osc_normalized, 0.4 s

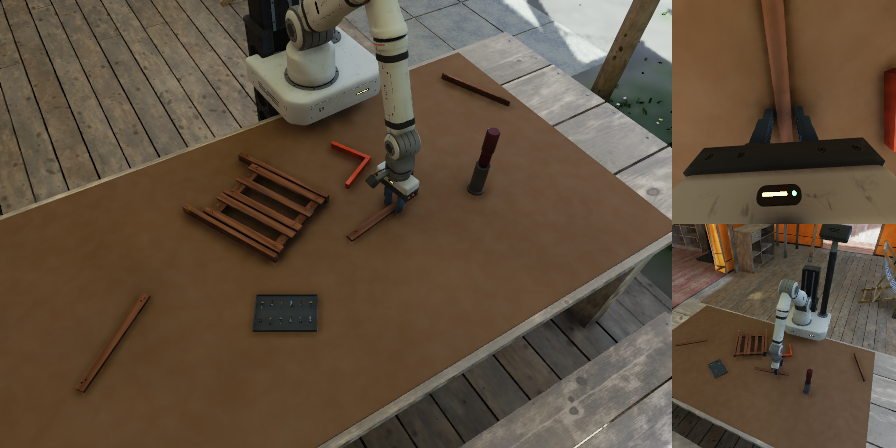R 530 -39 778, 0 0 -100, -99 -13 0, 31. Base. Camera 1200 -693 1849, -51 35 -78, 56 83 1

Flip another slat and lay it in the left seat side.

[0.002, 0.000, 0.003, 0.000, 0.000, 0.000, 0.73, 0.000, 0.000, 0.000]
